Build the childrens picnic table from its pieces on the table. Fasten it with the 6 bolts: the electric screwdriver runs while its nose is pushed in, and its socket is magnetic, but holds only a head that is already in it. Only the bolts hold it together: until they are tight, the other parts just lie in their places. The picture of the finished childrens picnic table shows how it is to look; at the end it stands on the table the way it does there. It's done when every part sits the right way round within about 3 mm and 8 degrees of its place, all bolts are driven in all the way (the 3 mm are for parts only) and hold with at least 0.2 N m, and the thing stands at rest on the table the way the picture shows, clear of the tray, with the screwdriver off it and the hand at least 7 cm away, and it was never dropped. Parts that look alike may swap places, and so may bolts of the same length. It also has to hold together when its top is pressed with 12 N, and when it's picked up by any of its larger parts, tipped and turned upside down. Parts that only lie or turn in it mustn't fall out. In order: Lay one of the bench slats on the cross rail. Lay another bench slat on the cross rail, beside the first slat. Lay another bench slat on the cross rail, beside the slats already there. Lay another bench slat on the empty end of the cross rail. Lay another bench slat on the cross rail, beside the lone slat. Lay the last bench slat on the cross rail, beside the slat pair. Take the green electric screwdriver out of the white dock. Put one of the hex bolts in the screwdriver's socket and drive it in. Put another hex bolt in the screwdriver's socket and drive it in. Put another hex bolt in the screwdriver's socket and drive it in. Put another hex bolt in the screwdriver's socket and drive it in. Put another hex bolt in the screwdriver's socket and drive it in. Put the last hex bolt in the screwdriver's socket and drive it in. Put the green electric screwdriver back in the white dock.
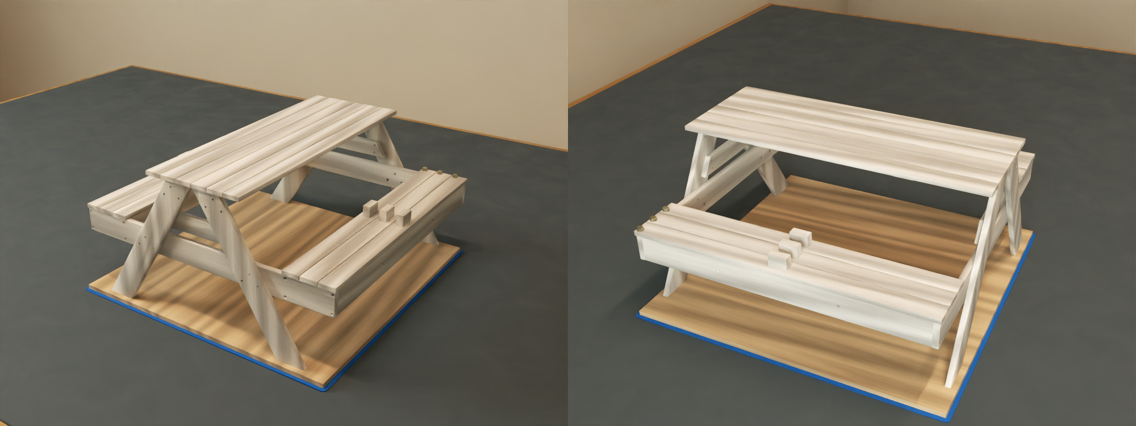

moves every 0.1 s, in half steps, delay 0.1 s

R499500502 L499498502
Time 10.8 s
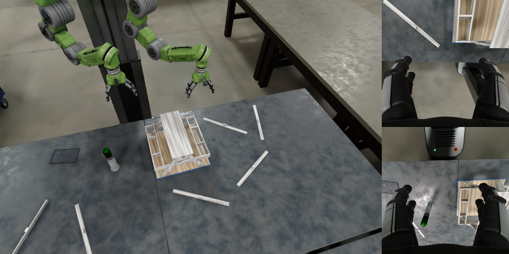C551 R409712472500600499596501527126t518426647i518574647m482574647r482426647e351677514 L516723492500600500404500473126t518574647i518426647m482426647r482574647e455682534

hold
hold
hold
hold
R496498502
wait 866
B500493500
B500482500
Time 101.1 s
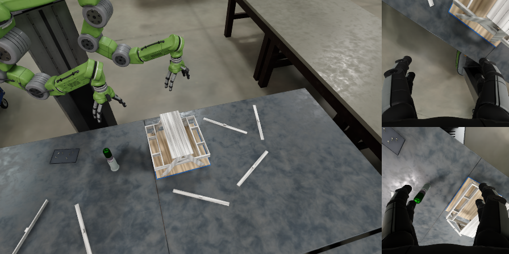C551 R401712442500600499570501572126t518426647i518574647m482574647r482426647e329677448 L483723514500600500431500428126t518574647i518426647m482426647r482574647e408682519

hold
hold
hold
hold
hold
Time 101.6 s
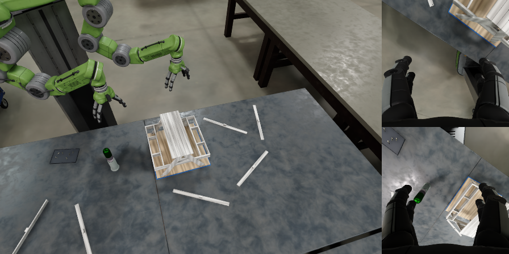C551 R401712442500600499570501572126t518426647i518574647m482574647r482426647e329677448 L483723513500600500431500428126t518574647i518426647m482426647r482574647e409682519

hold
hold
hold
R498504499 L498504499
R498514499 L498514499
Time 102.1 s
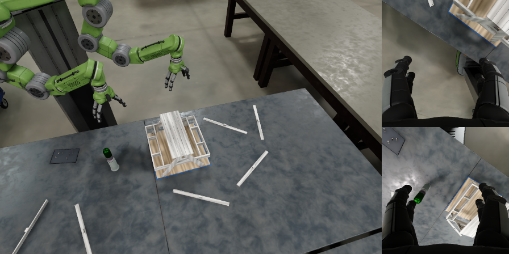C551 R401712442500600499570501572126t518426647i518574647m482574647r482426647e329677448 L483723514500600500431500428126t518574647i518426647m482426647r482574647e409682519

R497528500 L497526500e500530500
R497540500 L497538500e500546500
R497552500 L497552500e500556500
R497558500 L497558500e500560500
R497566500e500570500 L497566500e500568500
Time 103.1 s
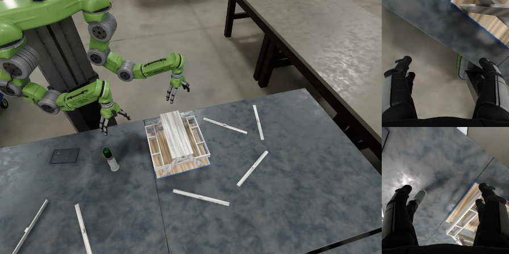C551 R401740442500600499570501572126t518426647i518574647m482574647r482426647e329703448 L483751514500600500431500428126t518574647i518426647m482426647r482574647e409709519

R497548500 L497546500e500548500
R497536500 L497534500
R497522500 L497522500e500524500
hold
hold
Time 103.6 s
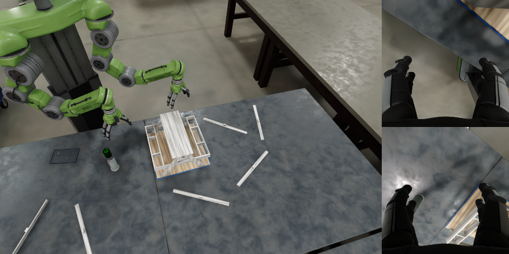C551 R401750442500600499570501572126t518426647i518574647m482574647r482426647e329714448 L483761513500600500431500428126t518574647i518426647m482426647r482574647e409719519

hold
hold
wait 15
R498486499t500506500i500494500m500494500r500506500 L498484499
R501466498t500512500i500489500m500489500r500511500 L500462500
R516452482500492500500i500489500m500489500r500511500 L507442488e512450497
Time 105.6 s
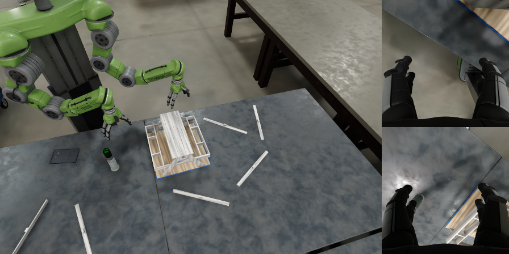C551 R401748442500600499570500572125t518429647i518570647m482570647r482430647e330714448 L483759513500600500431500428126t518574647i518426647m482426647r482574647e409720519

R537450460500482500500t500509499i500489499m500489499r500511499 L517430468e522430491
R556454439500476500500t500506500i500489500m500489500r500511500 L527424448
R566462429500474500500t500506500i500489500m500489500r500511500 L534428435
R565468419498472499500t500506500i500488500m500488500r500512500 L539432432
R560472413500472497500t500507500i500489500m500489500r500511500 L542432434
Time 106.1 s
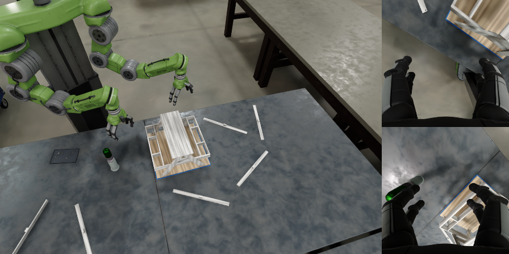C551 R413737429499600500556501583094t518443647i518553647m482553647r482447647e341701445 L489742502500600500431500428126t518574647i518426647m482426647r482574647e416705516

R541484406500472497500t500507500i500489500m500489500r500511500 L533442442
R518496399500472497500t500508500i500488500m500488500r500512500 L523452452
R492510397497472498500t500508500i500488500m500488500r500512500 L512468471
R473522400497472498500t500509500i500488500m500488500r500512500 L502482487
R459530407498472499500t500509500i500488500m500488500r500512500
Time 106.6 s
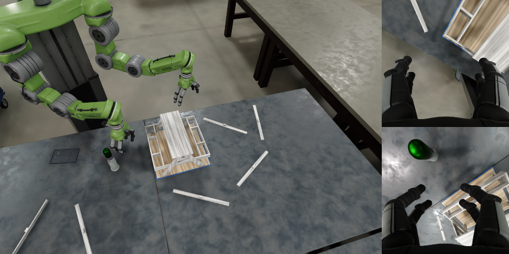C551 R420736405500600500534500594065t518455647i518536647m482536647r482464647e353696436 L497730491499600500431500428126t518574647i518426647m482426647r482574647e426694511

R454534411498472499500t500510500i500490500m500490500r500507500
R454534411498472499500t500512500i500494500m500494500r500506500
R455536409498472499500t500512500i500496500m500496500r500504500
R454536408498472499500t500502500
R454532408498472499500t500507498i500486496m500486496r500515496
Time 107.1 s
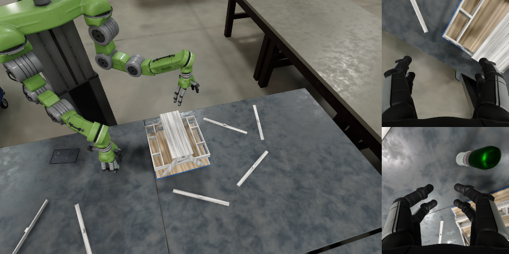C551 R410745381500600500510500600038t518471647i518525647m482525647r482475647e351699429 L496730490500600500431500428126t518574647i518426647m482426647r482574647e426693510

R453532410498472499500t500515495i500476491m500476491r500525491
R454534411497472500500t500519494i500473489m500473489r500527489
R454536411497472500500t500513496i500486494m500486494r500514494
R454536408498472499500t500492504i500519507m500518506r500482506
R455538409498472499500t500489505
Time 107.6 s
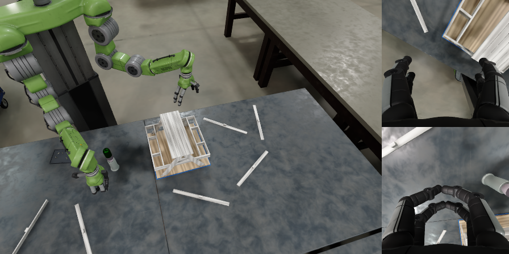C551 R399754358501600500484500599000t518487642i518501638m482506641r482494641e350700419 L496730490500600500431500428126t518574647i518426647m482426647r482574647e426693511

R455538409497472500500i500521507
R457536410497474500500
R457536410498474499500
R457538413498472499500
R459540417497474498500
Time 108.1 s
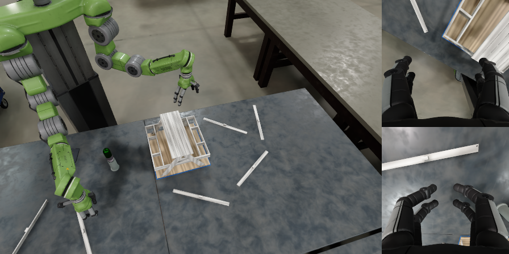C551 R388764335500600501461499592032t518476647i518524647m482524646r482476647e350698403 L496730490500600500431500428126t518574647i518426647m482426647r482574647e426693511

R468542436496480499500
R480544463496488499500e501506468
R492534487
R498516499498498499500
hold
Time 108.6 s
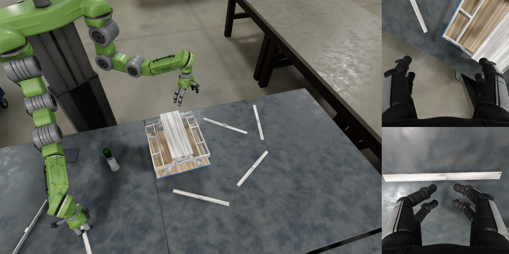C551 R382774323501600500450500586032t518476647i518524647m482524646r482476647e350696392 L496730490500600500431500428126t518574647i518426647m482426647r482574647e426694511

hold
hold
R499498502
hold
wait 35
R498504499t500501500i500499500m500499500r500501500
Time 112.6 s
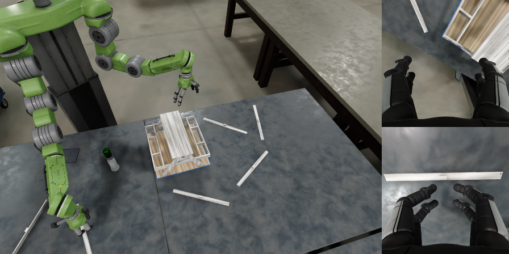C551 R383774323501600500449501586032t518476647i518524647m482524646r482476647e350696392 L496730490500600500431500428126t518574647i518426647m482426647r482574647e426694510

R495516494
R492528491
R490530490
R492526494498502499500
R495520496
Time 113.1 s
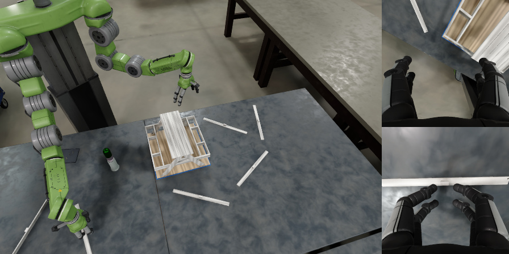C551 R381780321501600500449500586030t518477647i518523647m482523646r482477646e351696389 L496730490500600500431500428126t518574647i518426647m482426647r482574647e426694510

R497516500
R499510502
R498508503
hold
hold
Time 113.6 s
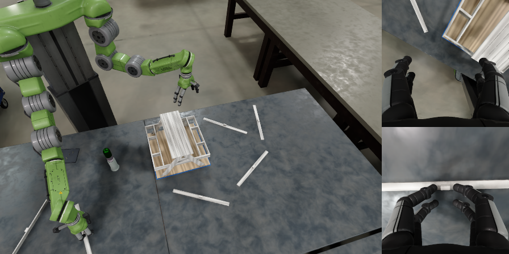C551 R381783320501600500450501587030t518477647i518523647m482523646r482477646e351696388 L496730490500600500431500428126t518574647i518426647m482426647r482574647e426694511

hold
Rt500505500i500495500m500495500r500505500
hold
Rt500505500i500495500
Rt500505500i500495500m500495500r500505500
Rt500505500i500495500m500495500r500505500
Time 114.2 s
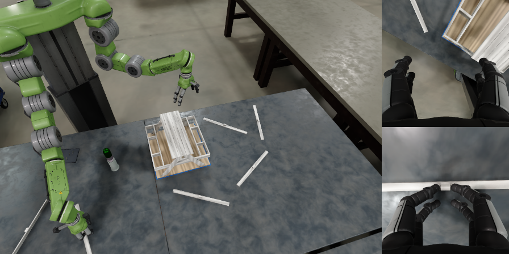C551 R381783320501600499450501587020t518482646i518518647m482518646r482482646e351696388 L496730490500600500431500428126t518574647i518426647m482426647r482574647e426694510

Rt500505500i500495500r500505500
Rt500500499i500499500m500495500r500505500
Rt500499500m500495500r500505500
Ri500500499m500495500r500505500
Rm500495500r500505500
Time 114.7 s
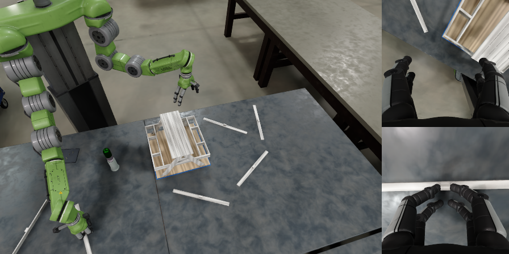C551 R381783320501600499450501587016t518484647i518516647m482512647r482489647e351696388 L496730490500600500431500428126t518574647i518426647m482426647r482574647e426694510

Rm500495500r500505500
Rm500495500r500505500
Rt500503499i500497499m500497499r500503499
Rt500508497i500490497m500492496r500509496
Rt500512495i500484494m500486492r500515492
Rt500512495i500482493m500484492r500516492
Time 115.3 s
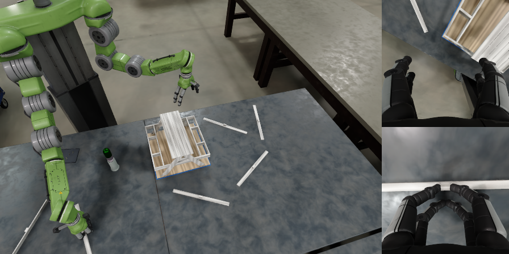C551 R381783320501600499450501587014t518486646i518516646m482506646r482494646e351696388 L496730490500600500431500428126t518574647i518426647m482426647r482574647e426694510

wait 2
Ri500484494
hold
R498496503 L499498502
R498486503e502484497 L499488502
R499470502e502466497 L499470502
R499452502e504452495 L499454502
R499450504e502448497 L498450503
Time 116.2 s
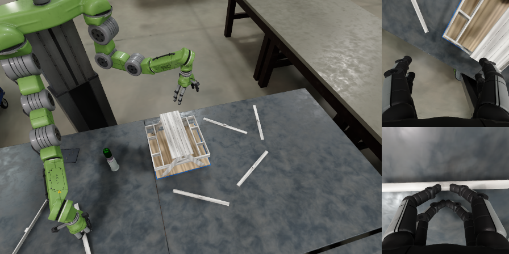C551 R381780320501600499450501587013t518486646i518515646m482506646r482495646e351694388 L496726490500600500431500428126t518574647i518426647m482426647r482574647e426691510

R499454504i500484493e502454497 L498456503
R498470503 L499470502
R498486503
hold
R500496500
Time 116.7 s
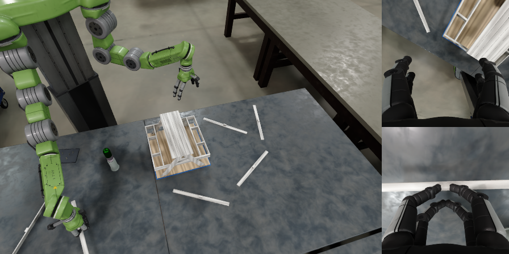C551 R381772321501600500450501587013t518486646i518515646m482506646r482495646e351686388 L496719490500600500431500428126t518574647i518426647m482426647r482574647e426682510

hold
L498498503
hold
hold
hold
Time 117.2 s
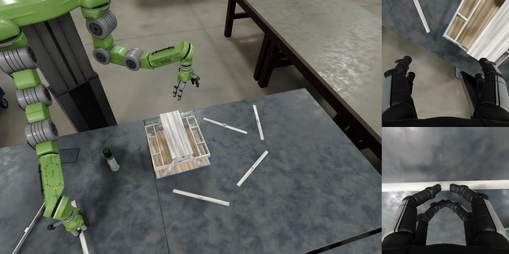C551 R381772320501600499450501587013t518486646i518515646m482506646r482495646e351686388 L496719490500600500431500428126t518574647i518426647m482426647r482574647e426682510

R499488502
R499470502
R503456510500492500500
R512454524500476500500t500511496
R526460542500460500500
R537466560502448501500
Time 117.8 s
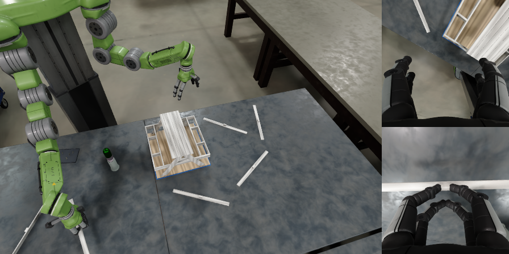C551 R382765322502600499444502583013t518486646i518515646m482506646r482495646e350686392 L496719490500600500431500428126t518574647i518426647m482426647r482574647e426682510

R545474574502442501500
R550480577502440501500
R551486578500440500500
R553490580500438500500
R551492583502438501500
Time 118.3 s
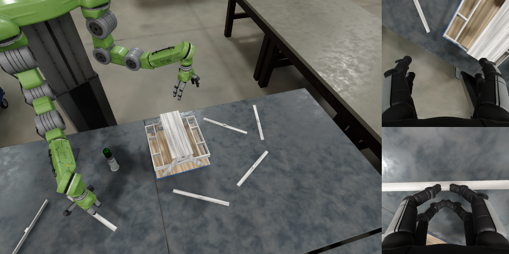C551 R394758339501600499411501547012t518486646i518515646m482506646r482495646e352689405 L496719490500600500431500428126t518574647i518426647m482426647r482574647e426682510

R547488580502440501500
R546488579503440500500
R549486579501440498500
R550486580501440498500
R551488578502440501500
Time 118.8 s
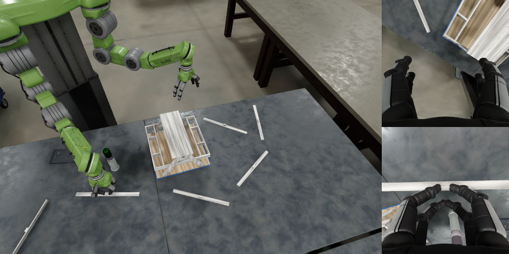C551 R406756360501600500400501494012t518486646i518514646m482506646r482495646e354690417 L496719490500600500431500428126t518574647i518426647m482426647r482574647e426682510

R553488577502438501500e518484526
R554488578501438498500
R551486578501440498500
R547488580502440501500
R547482578500440500500
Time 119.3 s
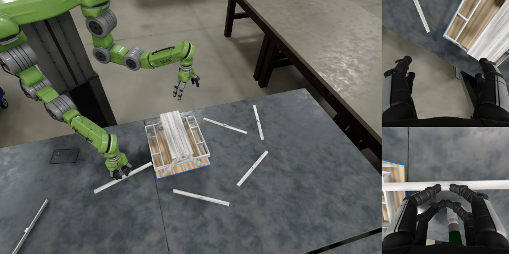C551 R420753380501600500418501443012t518486646i518514646m482506646r482495646e357687425 L497719490500600500431500428126t518574647i518426647m482426647r482574647e426682510

R549484579501440498500
R550486577501440498500
R548488576501440498500
R545488576501440498500
R545488576503440500500
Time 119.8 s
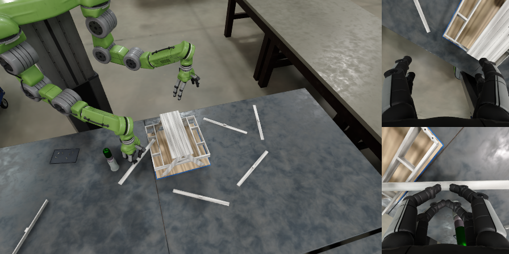C551 R433750400500600500459500409012t518486646i518514646m482506646r482495646e362685432 L497719490500600500431500428126t518574647i518426647m482426647r482574647e426682510

R547486578502440501500
R547486578500440500500
R545490574501444498500
R539496564501450498500
R528508549501462498500
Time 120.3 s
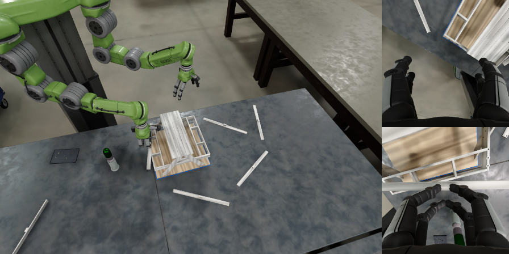C551 R445747419499600500511500401012t518486646i518514646m482506646r482495646e370681438 L497719491500600500431500428126t518574647i518426647m482426647r482574647e426682510

R516524529501478498500e516516509
R503530512501492498500
R500518503
R498502499
hold
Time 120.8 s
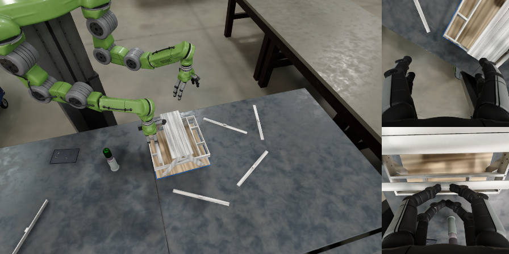C551 R450752427500600500529501404012t518486646i518514646m482506646r482495646e374683440 L497719490500600500431500428126t518574647i518426647m482426647r482574647e426682510

hold
hold
hold
hold
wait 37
R500504500
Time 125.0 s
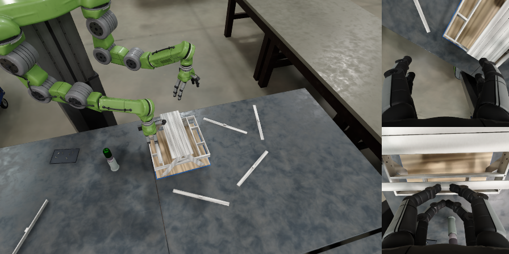C551 R450752427500600501529501404012t518486646i518514646m482506646r482495646e374683440 L497719491500600500431500428126t518574647i518426647m482426647r482574647e426682510

R503512500502500501500
R506516499
R504518498502500501500
R503516500
R500516500502500501500
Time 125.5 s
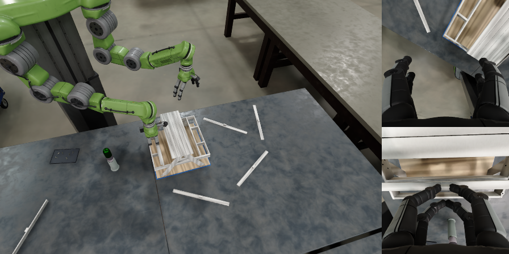C551 R451755426498600502529502404012t518486646i518514646m482506646r482495646e376683439 L497719490500600500431500428126t518574647i518426647m482426647r482574647e426682510

R498514499
R497512498
R498506499
R498504499
hold
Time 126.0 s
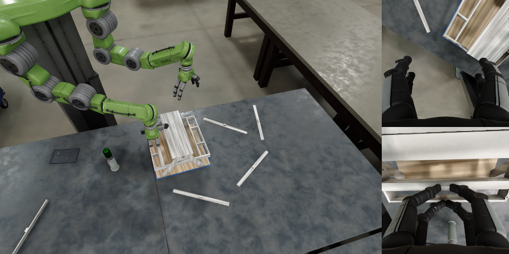C551 R452759426498600502529503404012t518486646i518514646m482506646r482495646e377684439 L497719491500600500431500428126t518574647i518426647m482426647r482574647e426682510

R497504500
hold
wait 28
R496498499
hold
hold
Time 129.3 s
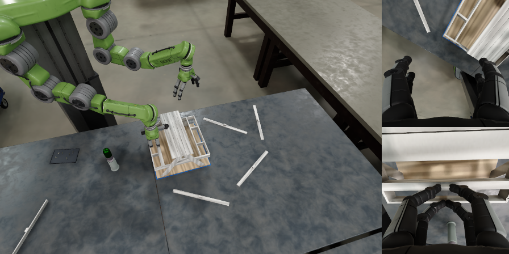C551 R452759426498600502529503404012t518486646i518514646m482506646r482495646e378684439 L497719491500600500431500428126t518574647i518426647m482426647r482574647e426682510

R497500500
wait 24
Rt500512495
hold
hold
hold
hold
Rt500510496i500487495m500488494r500513494
Rt500504499i500494499m500495498r500505498
Rt500499500i500501500m500501500r500499500
Rt500499500m500501500r500499500
Rt500498500i500502500m500502500r500498500
Rt500498500i500502500m500502500r500498500
Rt500497500i500503500m500503500r500497500
Rt500497500i500503500m500502500
Ri500504500
Rt500498500
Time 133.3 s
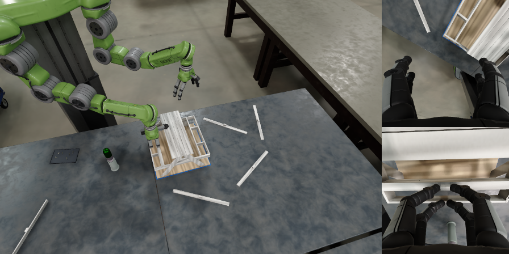C551 R451759426498600502529503404020t518482646i518518646m482510646r482490646e377684439 L497719491500600500431500428126t518574647i518426647m482426647r482574647e426682510

Rt500497500i500504501m500501500
R496498499
R496496499t500497500i500504501m500502500r500498500
R496494499t500501500i500505501m500507500r500492500
R498492499t500501500i500505501m500508500r500491500
R498488499t500500501i500502500m500509500r500491500
